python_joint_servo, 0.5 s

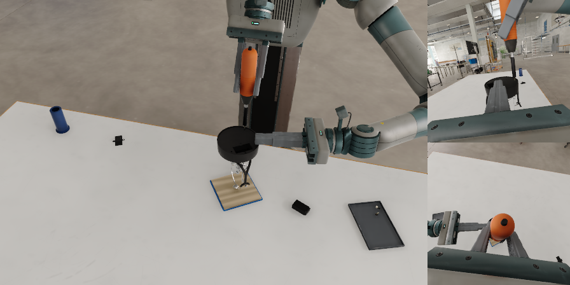R joints 108 15 -88 126 -105 98 -70, 534 8 1105, 57 0 -82, 0 -100 0, 36. L joints 37 48 -52 110 -44 32 -78, 562 56 978, 18 -98 -3, -98 -18 0, 0. Torso joints 693. Base. Camera 1274 125 1626, -71 -19 -68, -26 97 -1
right.servo_j([1.881, 0.261, -1.537, 2.203, -1.833, 1.705, -1.225])
right.gripper.move(0.036)
left.servo_j([0.645, 0.846, -0.908, 1.922, -0.770, 0.551, -1.356])
left.gripper.move(0.000)
torso.move(0.693)
base.move(0.000, 0.000, 0.000)

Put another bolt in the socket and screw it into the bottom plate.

right.servo_j([1.878, 0.260, -1.538, 2.207, -1.836, 1.705, -1.221])
right.gripper.move(0.026)
left.servo_j([0.644, 0.845, -0.909, 1.921, -0.770, 0.552, -1.356])
